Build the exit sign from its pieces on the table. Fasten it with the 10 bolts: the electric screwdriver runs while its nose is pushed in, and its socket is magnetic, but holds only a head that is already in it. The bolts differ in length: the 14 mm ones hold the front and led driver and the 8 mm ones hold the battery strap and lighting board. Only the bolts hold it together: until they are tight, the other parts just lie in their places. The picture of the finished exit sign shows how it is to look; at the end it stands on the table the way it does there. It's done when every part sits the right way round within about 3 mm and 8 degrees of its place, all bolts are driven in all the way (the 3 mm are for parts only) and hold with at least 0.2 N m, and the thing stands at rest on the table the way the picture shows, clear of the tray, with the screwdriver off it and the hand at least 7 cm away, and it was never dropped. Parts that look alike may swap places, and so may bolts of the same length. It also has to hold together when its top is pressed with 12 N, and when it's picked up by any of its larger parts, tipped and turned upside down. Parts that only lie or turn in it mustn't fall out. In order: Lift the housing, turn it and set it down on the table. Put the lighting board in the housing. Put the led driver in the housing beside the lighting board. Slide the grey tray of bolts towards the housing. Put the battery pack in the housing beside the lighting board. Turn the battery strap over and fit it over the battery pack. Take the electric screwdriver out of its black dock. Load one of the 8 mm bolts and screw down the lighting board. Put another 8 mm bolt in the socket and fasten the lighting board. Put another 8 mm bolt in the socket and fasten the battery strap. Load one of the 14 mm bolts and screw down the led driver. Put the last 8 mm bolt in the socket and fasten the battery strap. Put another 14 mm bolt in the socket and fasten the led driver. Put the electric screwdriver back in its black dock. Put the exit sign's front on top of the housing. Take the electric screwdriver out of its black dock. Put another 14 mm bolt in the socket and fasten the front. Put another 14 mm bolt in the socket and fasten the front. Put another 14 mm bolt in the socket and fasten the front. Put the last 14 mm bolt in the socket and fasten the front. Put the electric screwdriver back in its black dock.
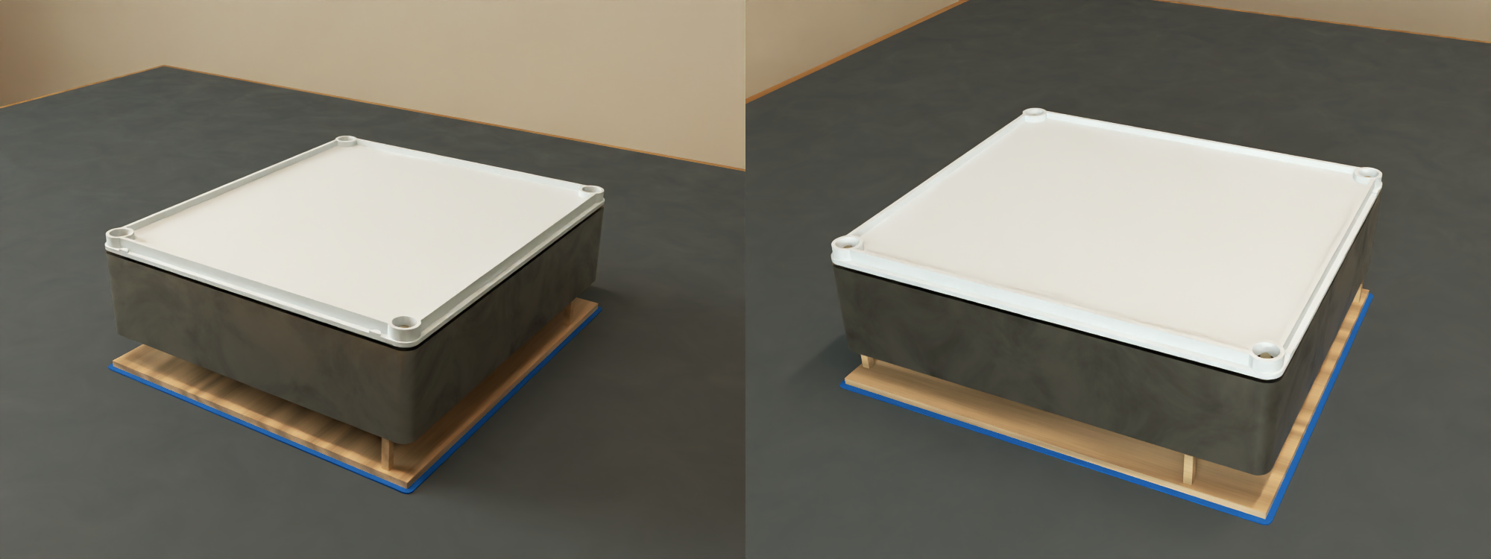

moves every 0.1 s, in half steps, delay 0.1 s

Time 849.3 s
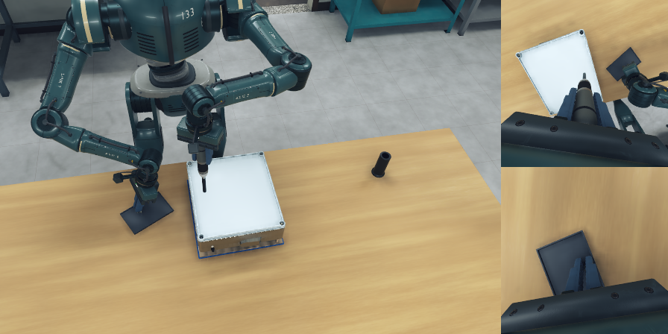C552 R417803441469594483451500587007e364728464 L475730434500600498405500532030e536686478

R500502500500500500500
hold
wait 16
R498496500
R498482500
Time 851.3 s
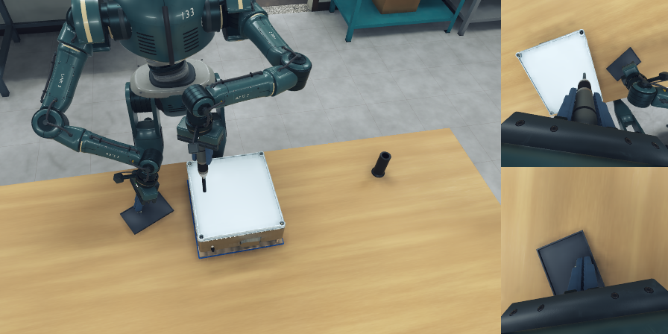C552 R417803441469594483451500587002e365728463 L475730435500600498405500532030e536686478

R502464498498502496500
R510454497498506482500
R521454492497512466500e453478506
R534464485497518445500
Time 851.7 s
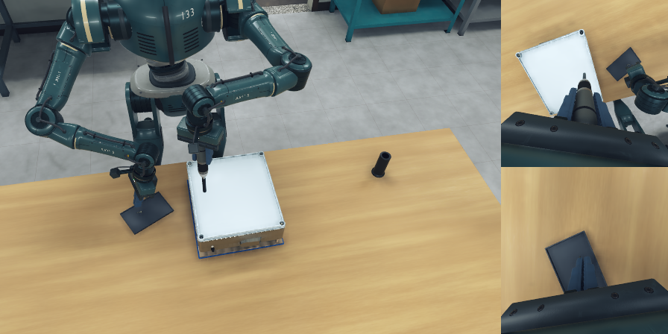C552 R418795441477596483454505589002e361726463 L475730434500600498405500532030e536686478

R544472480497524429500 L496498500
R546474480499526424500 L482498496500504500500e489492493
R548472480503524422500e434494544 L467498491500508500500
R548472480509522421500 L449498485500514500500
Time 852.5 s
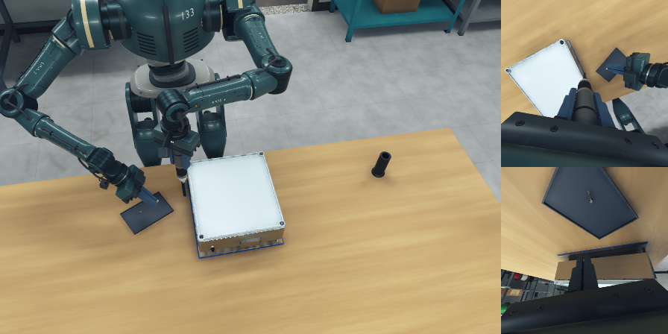C552 R437783433569571485504517598002e338724478 L458730430500600499411500545030e522684473

R530470485520510442500 L429500481500518502500
R523478488514508457500 L451510487500512502500
R515486491509506473500 L472518493498506500500
L488512499
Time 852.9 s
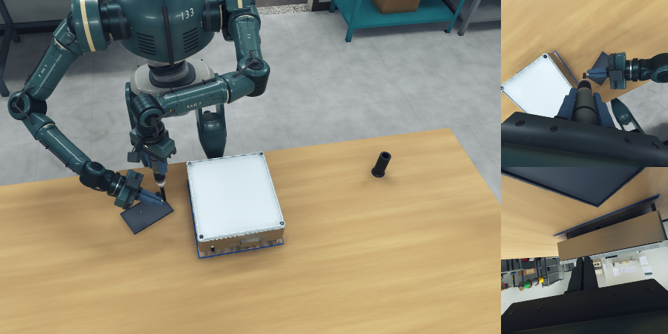C552 R443777430589543486515501599002e340732485 L445732426499600499416500555030e508684470

R502498500500500496500 L496502502500502500500
hold
hold
hold
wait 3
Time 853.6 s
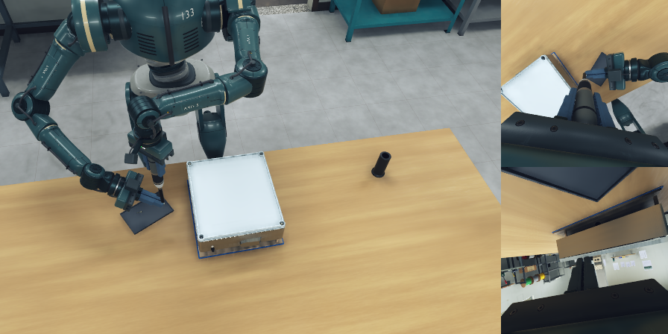C552 R443777430591540486515500599002e341735487 L444733426500600498417501555030e506685470

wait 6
L499500506
L499504510
L499506510
L499506508
hold
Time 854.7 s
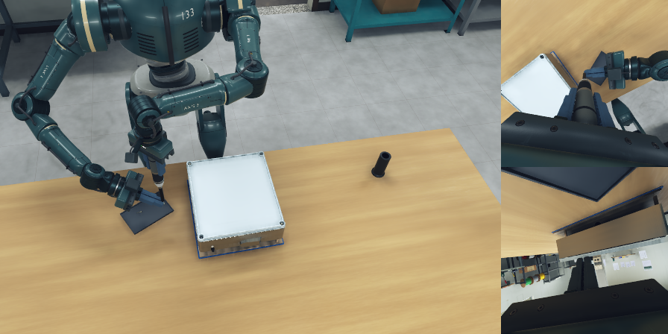C552 R443777430591540486515500599002e341735487 L444734428500600498417501556030e507685470

hold
hold
hold
R500498500
hold
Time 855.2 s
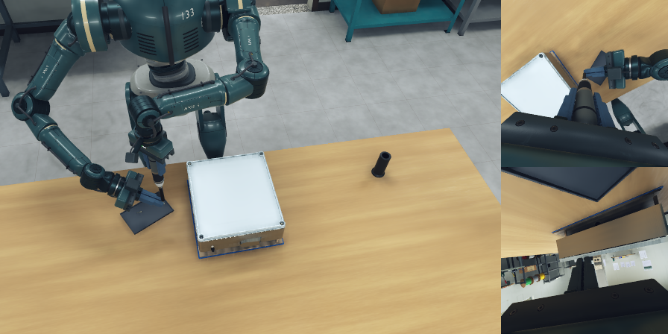C552 R443777430591540486515500599002e341735487 L444734428500600498417500555030e507686470

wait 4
L500500502
L500504502
L500506502500476500500
L500502500500438500500
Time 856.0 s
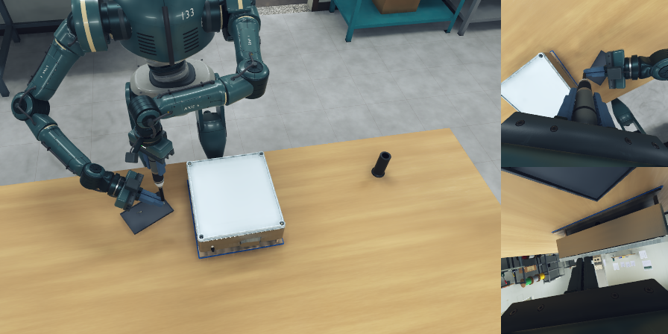C552 R443776429591540486515500599002e341734486 L443735429500600498417501556030e507686470

L500500500500412500500e500500500
L500500500500406500500
L500500500500406502500
L500500500500404502500
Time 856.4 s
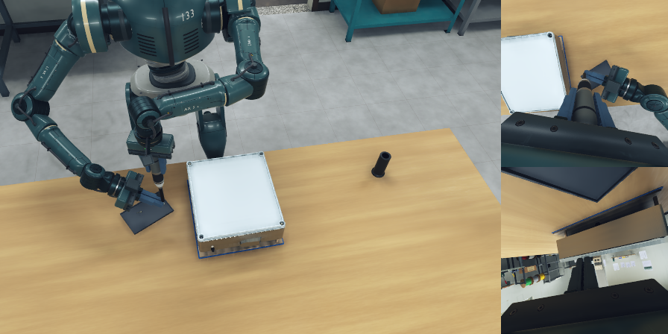C552 R443777430591540486515500599002e341735486 L444735429500600498400500504030e507687470

R500500502500500498500 L500500500500404502500e500500500
L500500500500404500500
L500498500498406500500
L500500500500406500500
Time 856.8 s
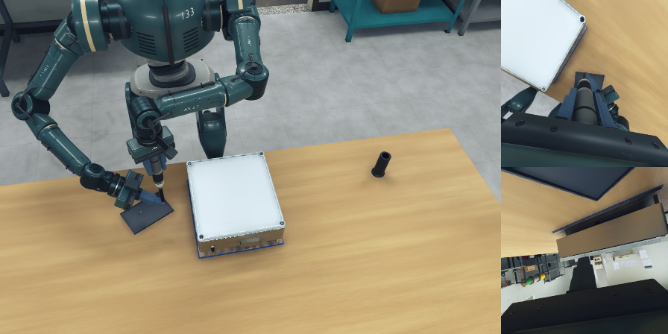C552 R443776429591540486515500599000e341734487 L444735429501600498421499438030e507687470

L500498498498428500500
R500498500 L500498500498466500500
hold
hold
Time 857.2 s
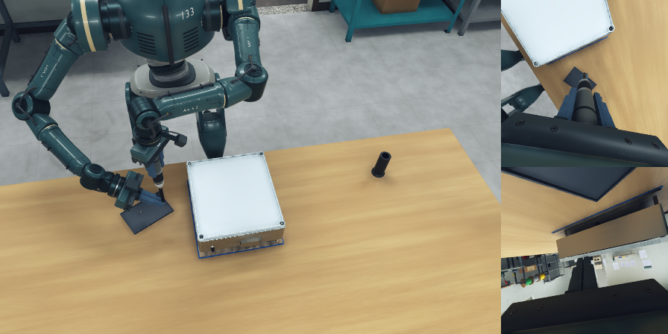C552 R443777430591540486515500599001e341734487 L444735429501600499460499408030e507689470

hold
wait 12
R500500500500500500514
R500500500500500500508
hold
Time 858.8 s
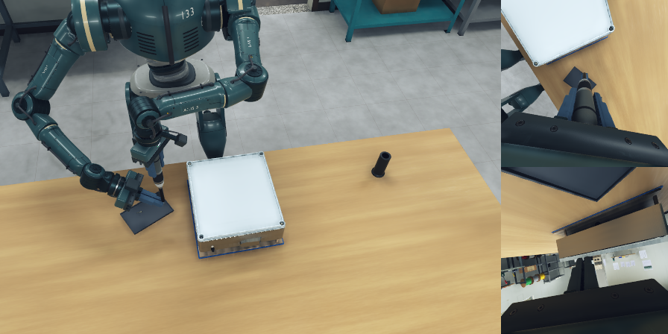C552 R443776430591540486515500599007e341734487 L444735429501600498460499408030e507689470

L500498500
hold
hold
R498500502 L500496500
R484494504500500502500 L504484496500504500500e504486500
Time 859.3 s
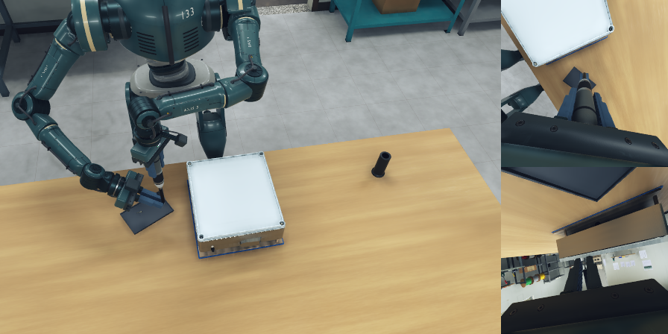C552 R443776429591540486515500599010e341734487 L444735429501600498460499409030e507689470

R465490507499498508500 L509474491500512500500
R457506512495492532500 L524480478500534500500
R454528516493486558500 L537492465500556500500
R454540516491482571500 L552498455500570500500
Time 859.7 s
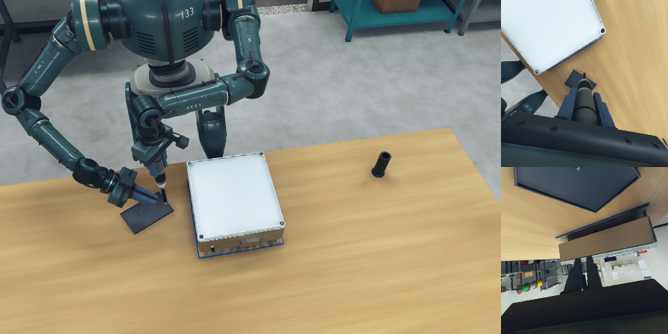C552 R437776431587548488512502599010e337729486 L447732427501600498449499414030e508686470

R452546518491478579500 L557496451500576500500
R450546517492476582500 L557496451500576500500
R448542515496474582500 L555498451500578500500
R450542515501472578500 L555500451500578500500e500488500
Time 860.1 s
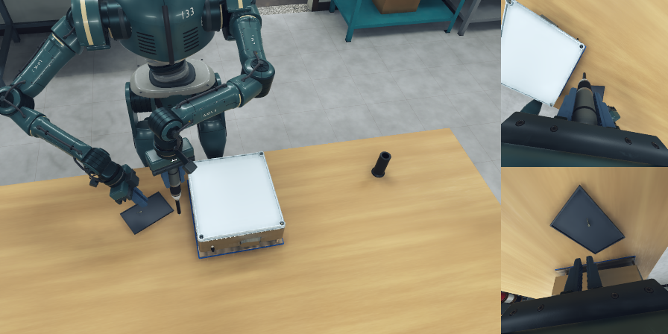C552 R427785435550587494493510599010e338720475 L458732416500600498413499451030e511685470

R455544514503474571500e565506452 L557498451500578500500
R469548509503482549500 L555498453500576500500e490488499
R484550504504490524500 L548502456500570498500
R496528500501496508500 L533506467498550498500
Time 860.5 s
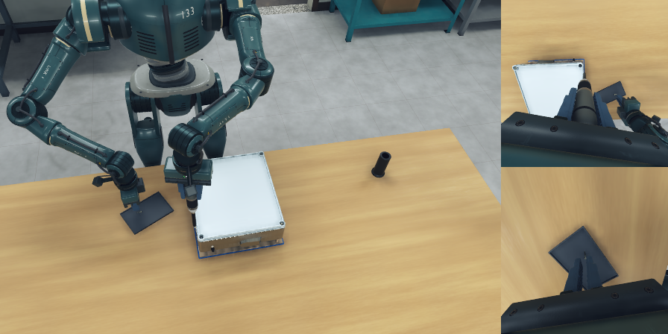C552 R418795437502600500472500596010e350721466 L471732404499600499401499512030e510684470

L520522482498530500500
L509516493500514500500
hold
hold
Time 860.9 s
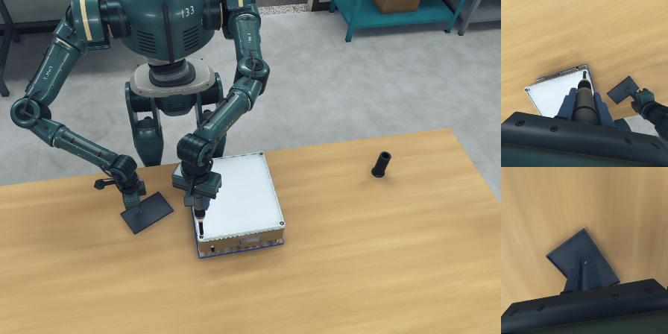C552 R418798437500600501471499596010e352721466 L475735401500600499405500531030e507684470

hold
L500498500
hold
hold
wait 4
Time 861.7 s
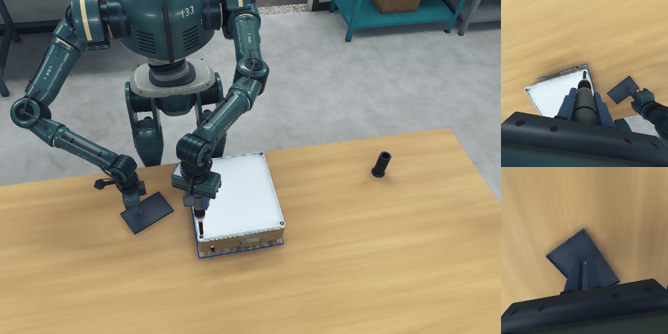C552 R418798437501600501471499596010e352721466 L475735401500600499405500531030e507684470

hold
hold
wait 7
L500502500
L498510500
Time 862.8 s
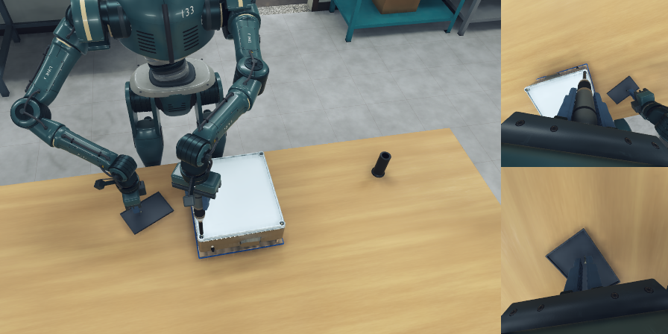C552 R418798437501600501471499596010e352721466 L475735401500600499405500531030e507684470

L498512500
L498510500
L500506500
L500506500
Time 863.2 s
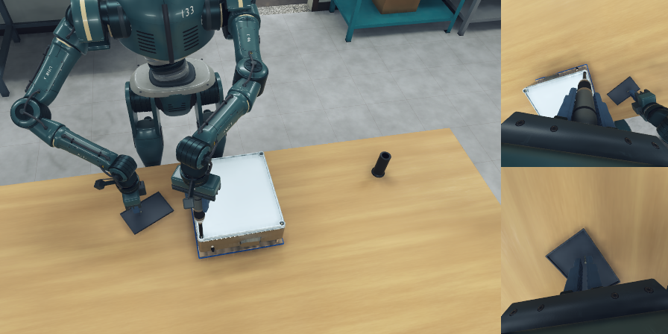C552 R418798437501600501471499596010e352721466 L474737401500600499405500531030e506685470

L500504500
hold
hold
hold
hold
L500504500
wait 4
L500502500
L498502500
hold
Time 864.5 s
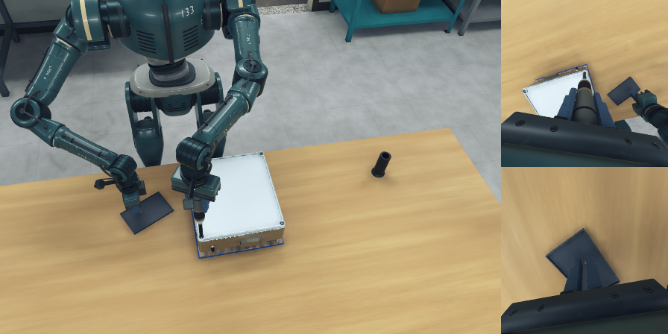C552 R418798437501600501471499596010e352722466 L474738401500600499405500531030e506686470

L498504502
hold
hold
L500504500
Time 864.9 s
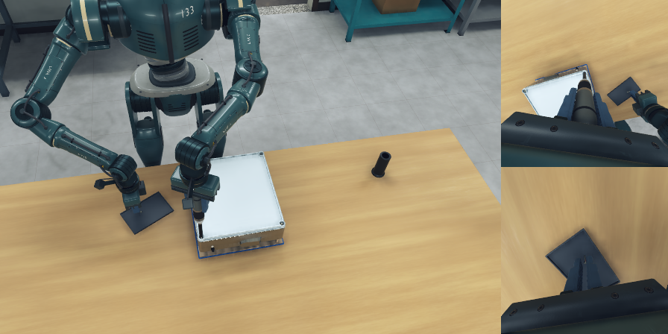C552 R418798437501600501471499596010e352721466 L474738401500600499405501531030e506686470

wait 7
L500502500
L500500500
L500500502
L500500504
L500500502
L500500502
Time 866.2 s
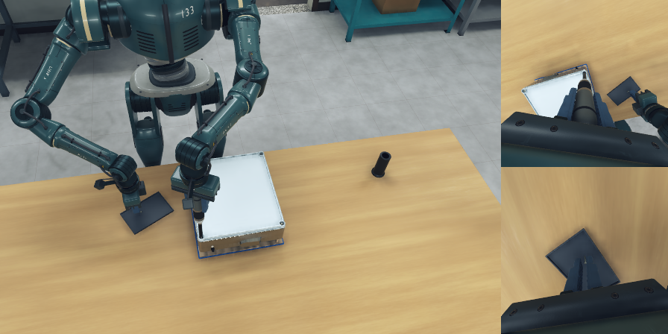C552 R418798437501600501471499596010e352722466 L474738401500600499405500531030e507686470

hold
hold
hold
hold
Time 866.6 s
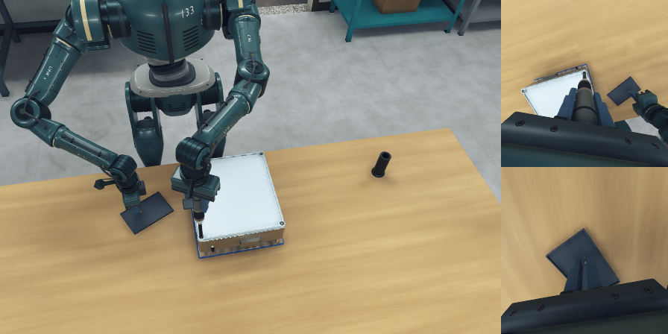C552 R418798437501600501471499596010e352721466 L474739401500600499405500531030e507686470

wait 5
L500502500
L500504500
L500506502
L500506502
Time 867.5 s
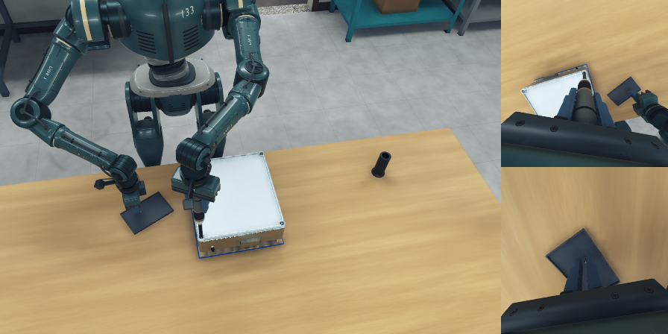C552 R418798437501600501471499596010e352721466 L474739401500600499405500531030e507686470

hold
hold
hold
hold
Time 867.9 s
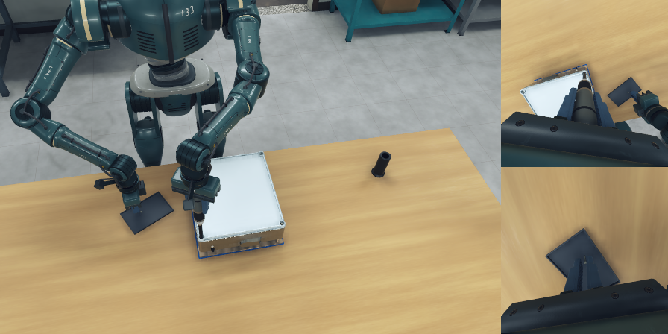C552 R418798437501600501471499596010e352721466 L474740401500600498405500531030e507687470

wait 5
L500504500
L500508500
hold
L500508500
L500508500
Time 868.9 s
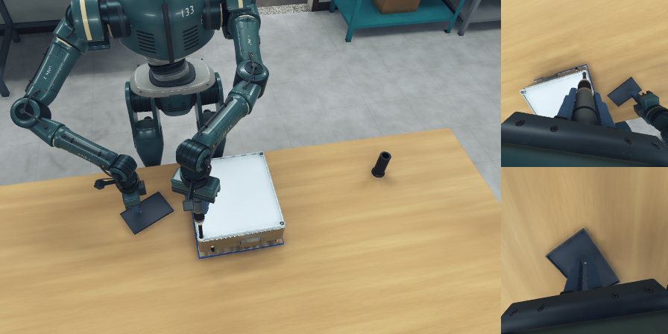C552 R418798437501600501471500596010e352721466 L474740401500600499405500531030e507687470

L500510502
hold
L500510500
L500510500
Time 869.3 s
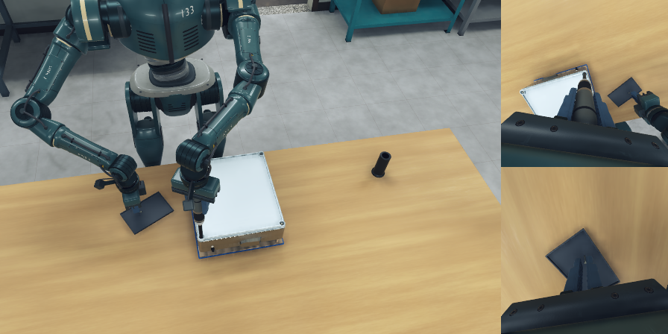C552 R418798437501600501471500596010e352721466 L474741401500600498405501531030e507687470

hold
hold
L500510500
hold
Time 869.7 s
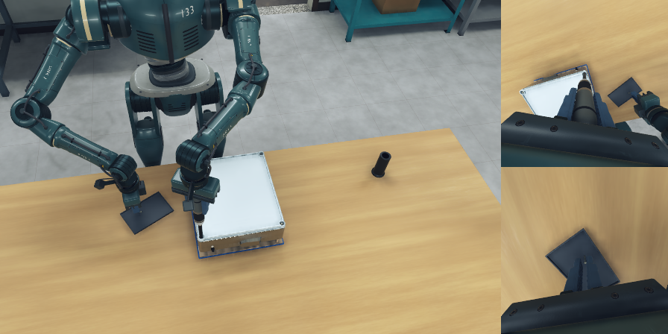C552 R418798437501600501471500596010e352722466 L474741401500600498405501531030e507687470

L500510500
L500510502
L500512502
hold
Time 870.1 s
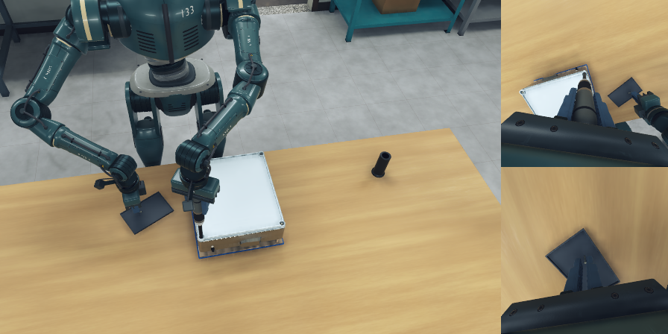C552 R418798437501600501471500596010e352722466 L474741401500600498405501531030e507688470

hold
L500510500
hold
hold
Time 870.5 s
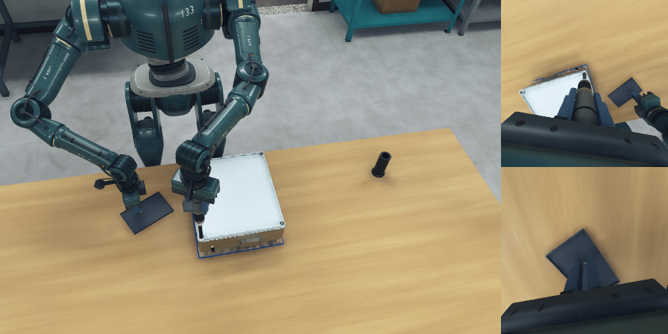C552 R418798437501600501471500596010e352721466 L474741401500600498405501531030e507688470

L500512500
hold
hold
hold
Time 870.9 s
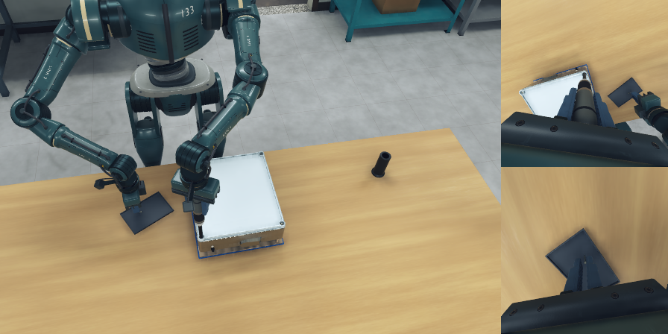C552 R418798437501600501471500596010e352721466 L474742401500600498405501531030e507688470

hold
hold
L500512502
hold
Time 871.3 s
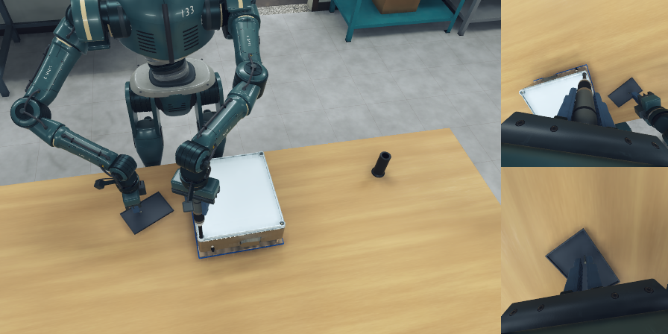C552 R418798437501600501471500596010e352721466 L474742401500600498405501531030e507688470

hold
hold
hold
hold
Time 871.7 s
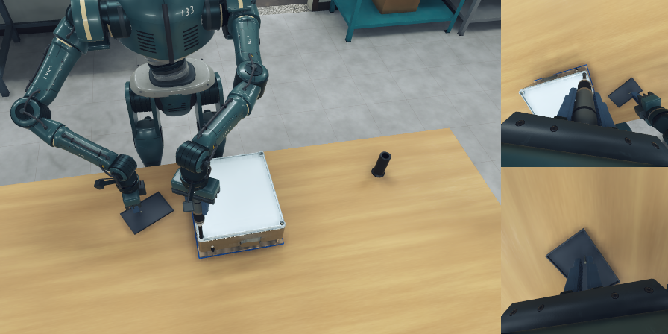C552 R418798437501600501471500596010e352721466 L474742401500600498405501531030e507688470

L500512500
hold
hold
hold
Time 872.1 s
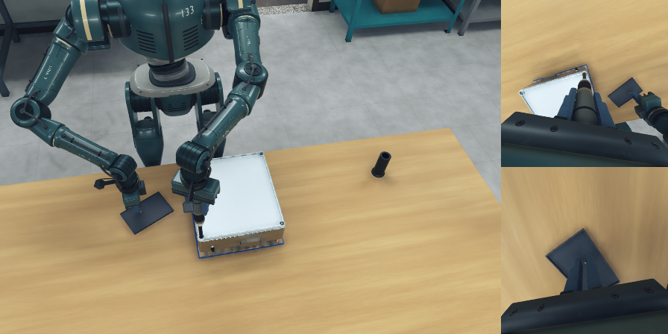C552 R418798437501600501471500596010e352721466 L474742401500600499405501531030e507688470

hold
L500512500
hold
hold
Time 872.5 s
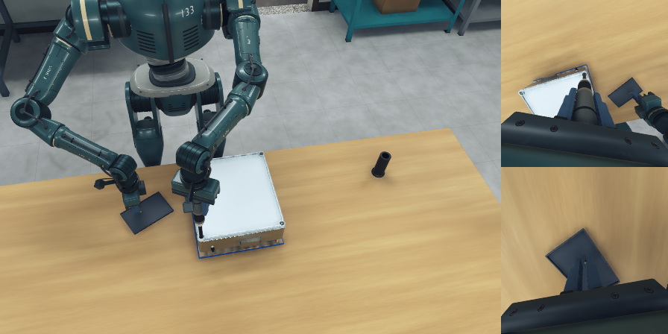C552 R418798437501600501471500596010e352721466 L474742401500600499405501531030e507688470

hold
hold
hold
hold
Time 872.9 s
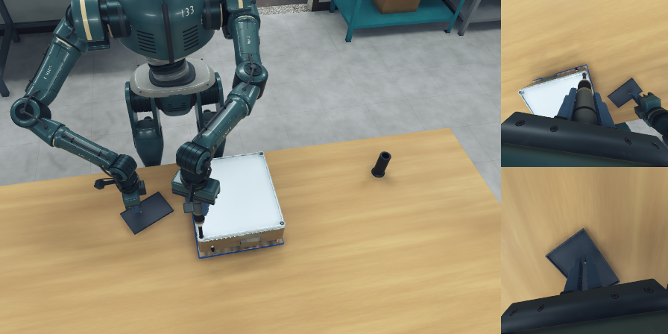C552 R418798437501600501471500596010e352721466 L474742401500600499405500530030e506688470

hold
Le457598512
hold
hold
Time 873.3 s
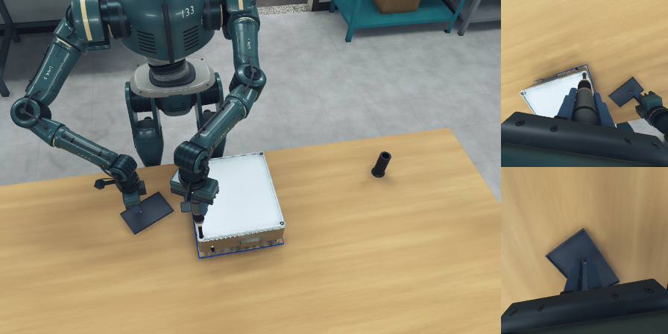C552 R418798438501600501471500596010e352722466 L473742401503600498406503533030e505691470

R498500498
L506512501501498506500
hold
hold
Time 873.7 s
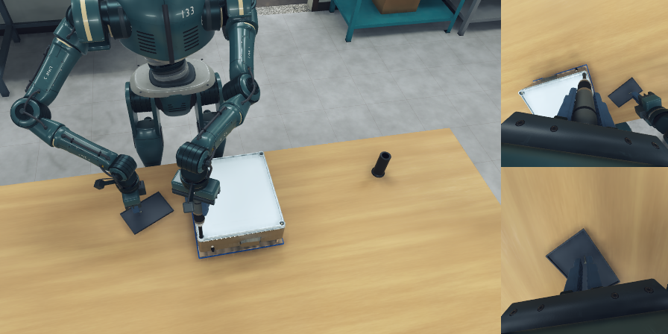C552 R417798437501600501471500596010e352722466 L474742401500600499405500531030e501700471

hold
hold
hold
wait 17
R500510500500502500500 L500502500
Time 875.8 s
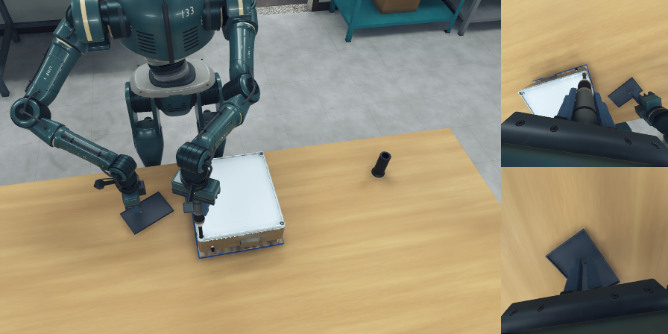C552 R417798437501600501471500596010e352722466 L474742401500600499405500531030e501700471

R502522498500506500500 L500488500
R502528498500506500500 L500468504
R500522500500504500500 L499442512
R500514500 L501440536
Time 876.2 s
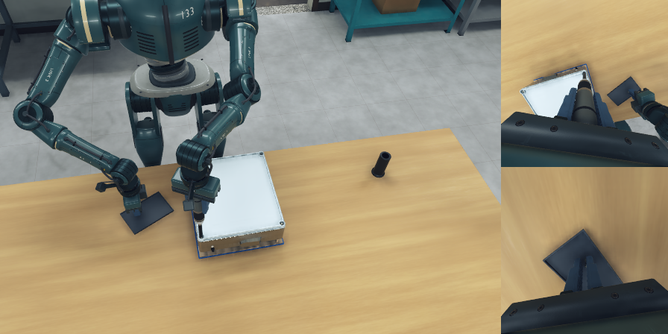C552 R418802437501600501474499597010e353724467 L474738401499600499405500531030e501699471

R500512500 L502466564e557536515
R500508500 L504488583500502500500e576542523
R500504500 L501492595e582528524
R500504500500502500500 L499496596e576514523
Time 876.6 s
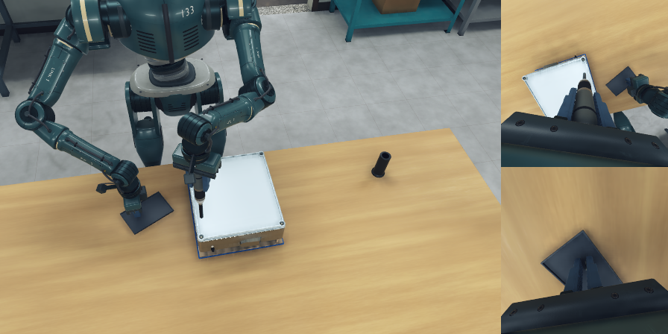C552 R418804437501600501475499597010e354724467 L474731415499600498405500532030e512704473

L500498588e566502520
L499498570504502500500e551494517
L500498548e531492509
L498498526
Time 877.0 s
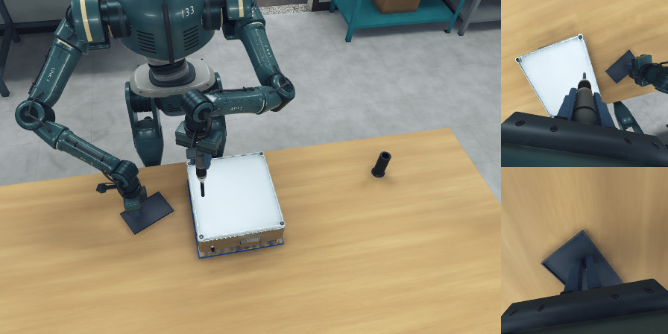C552 R418804437501600501476499597009e354724467 L474731432499600499406500533030e526705478

L499498510
hold
hold
hold
hold
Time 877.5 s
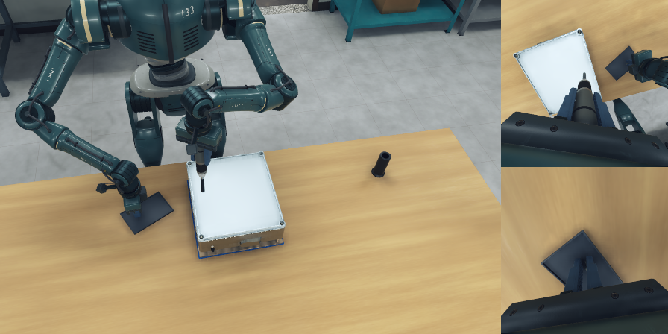C552 R418804437501600501476499597009e354724467 L474730434499600499406499533030e528705478

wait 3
L500500500498500498500
hold
L500498500500500500500
hold
hold
